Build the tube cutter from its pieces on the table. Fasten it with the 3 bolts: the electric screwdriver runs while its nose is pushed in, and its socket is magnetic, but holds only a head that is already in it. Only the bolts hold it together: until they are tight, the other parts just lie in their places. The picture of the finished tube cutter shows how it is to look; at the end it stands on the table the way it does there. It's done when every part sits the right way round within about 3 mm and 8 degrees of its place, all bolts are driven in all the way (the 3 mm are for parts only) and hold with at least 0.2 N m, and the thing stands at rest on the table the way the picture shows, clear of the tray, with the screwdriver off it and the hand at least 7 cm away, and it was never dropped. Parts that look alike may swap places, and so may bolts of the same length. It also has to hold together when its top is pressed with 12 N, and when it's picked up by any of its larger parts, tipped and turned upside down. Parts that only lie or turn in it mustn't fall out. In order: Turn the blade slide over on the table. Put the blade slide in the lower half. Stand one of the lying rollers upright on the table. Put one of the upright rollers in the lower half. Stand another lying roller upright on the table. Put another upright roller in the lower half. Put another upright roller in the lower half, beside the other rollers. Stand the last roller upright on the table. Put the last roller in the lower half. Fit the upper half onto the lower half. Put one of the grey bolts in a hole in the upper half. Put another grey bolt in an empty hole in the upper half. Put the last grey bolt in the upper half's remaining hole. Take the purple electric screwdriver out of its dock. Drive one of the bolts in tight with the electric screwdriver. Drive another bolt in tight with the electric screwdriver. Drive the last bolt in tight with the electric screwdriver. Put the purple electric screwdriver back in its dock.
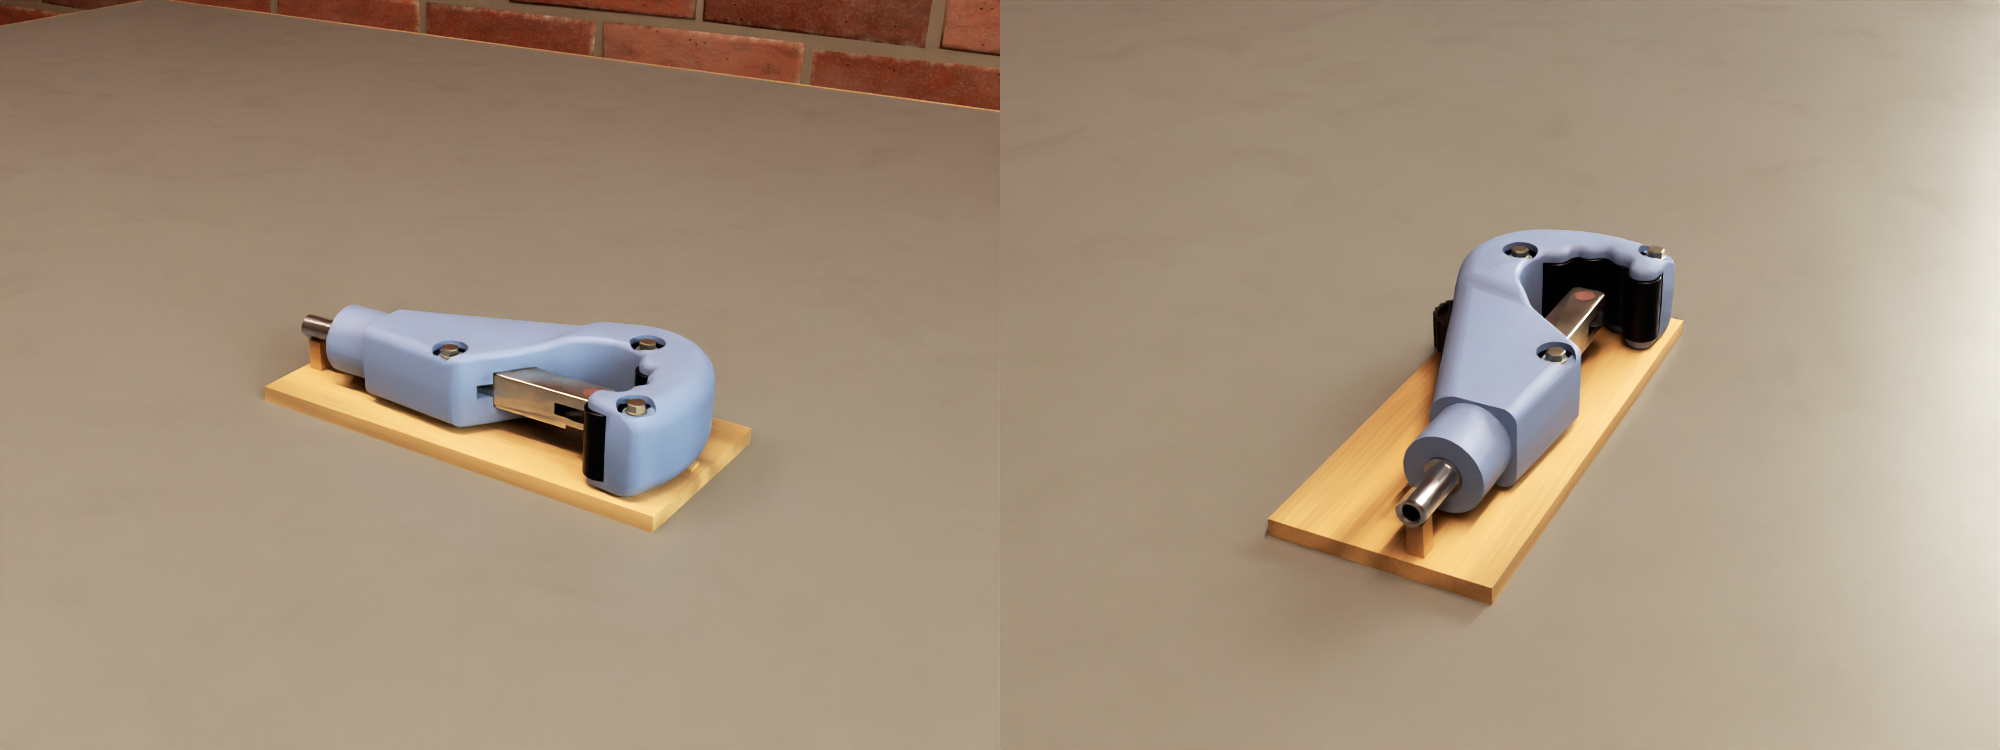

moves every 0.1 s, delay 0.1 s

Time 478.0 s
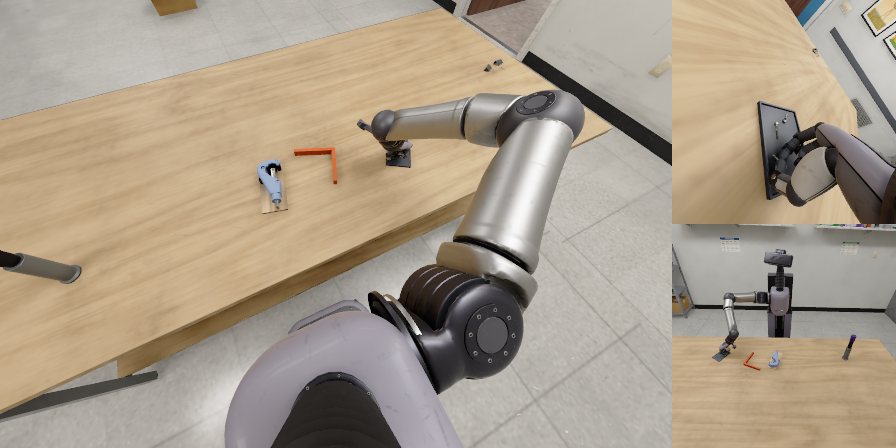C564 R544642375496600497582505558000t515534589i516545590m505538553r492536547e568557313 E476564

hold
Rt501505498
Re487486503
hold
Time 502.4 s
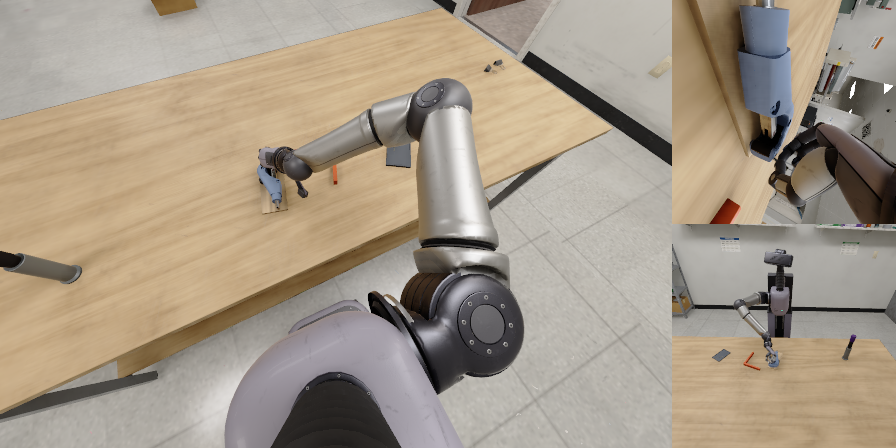C565 R455630368502557582400500503000t515533590i516544591m506537558r492535551e537560323 E476564

R499500497510500500500
R497500497509500500500
R497500497509500500500
R498500497508500499500
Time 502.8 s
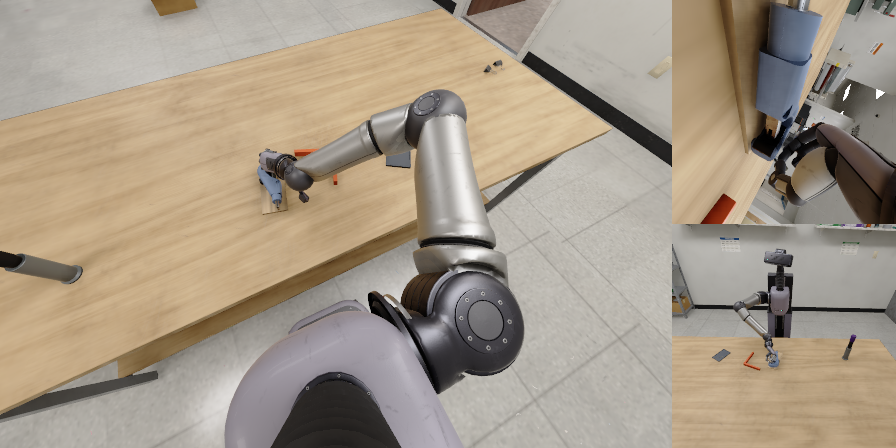C565 R455631368502549587400500503000t515533590i516544591m506537558r492535551e537564324 E476564

R500500497508500499500
R500500497507500500500
R500500498506500500500
R499500499504500500500
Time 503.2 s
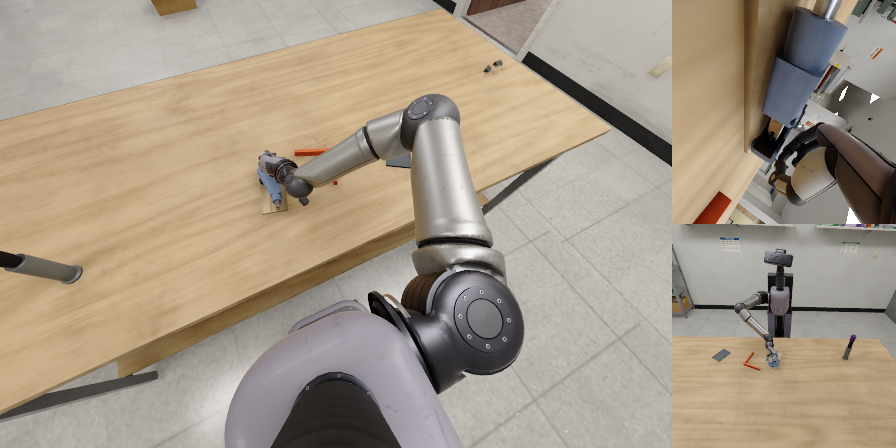C565 R455631367503540591400500503000t515533590i516544591m506537558r492535551e536566324 E476564

R499500499503500500500
R499500499502500500500
R500500499
hold
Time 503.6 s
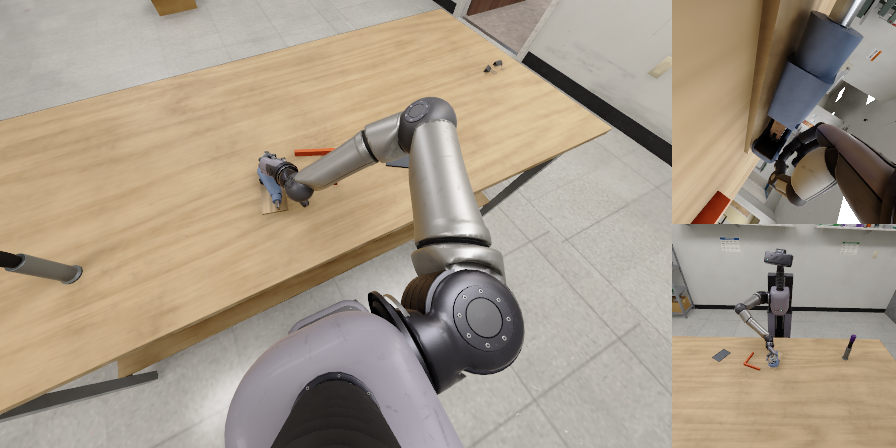C565 R455631367503537593400500503000t515533590i516545591m506537558r492535551e535567324 E476564

hold
hold
hold
hold
